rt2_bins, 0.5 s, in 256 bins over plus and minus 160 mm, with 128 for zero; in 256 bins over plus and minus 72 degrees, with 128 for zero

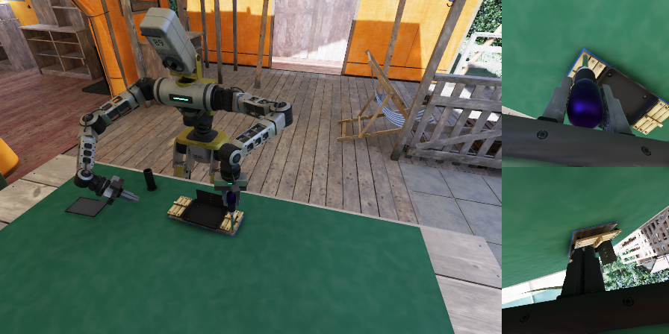R 476 -57 85, -30 75 -59, -95 -29 12, 2. L 458 373 185, 0 0 -100, 31 -95 0, 35. Base. Camera 1111 638 852, -78 -23 -59, -30 95 2

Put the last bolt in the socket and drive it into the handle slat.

0 128 128 128 128 128 128 255 128 129 132 128 128 128 255 128 128 128
